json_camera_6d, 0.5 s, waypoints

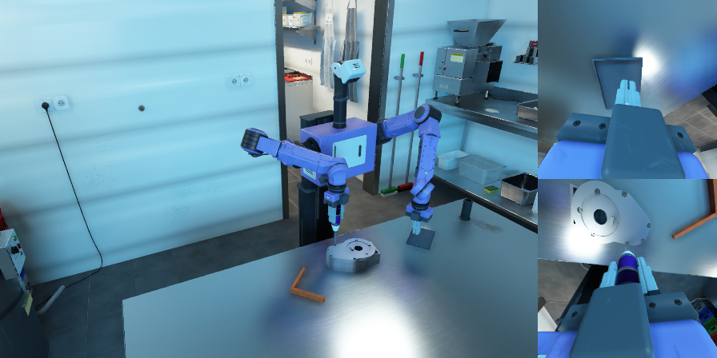R 265 151 1436, 5 90 43, -76 32 -57, 35. L 636 222 1566, 9 87 48, -73 -27 63, 2. Base. Camera 964, -5 -90 -43
{"right": {"position": [0.265, 0.151, 1.436], "rotation": [0.650, 0.295, -0.700, -0.758, 0.318, -0.570], "gripper": 0.035}, "left": {"position": [0.636, 0.222, 1.566], "rotation": [-0.682, 0.405, -0.610, -0.726, -0.273, 0.631], "gripper": 0.002}, "base": [0.000, 0.000, 0.000]}

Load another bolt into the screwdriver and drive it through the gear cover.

{"right": {"position": [0.264, 0.155, 1.438], "rotation": [0.650, 0.299, -0.698, -0.758, 0.322, -0.568], "gripper": 0.025}, "left": {"position": [0.599, 0.219, 1.553], "rotation": [0.077, 0.738, -0.671, -0.997, 0.065, -0.043], "gripper": 0.000}, "base": [0.000, 0.000, 0.000]}
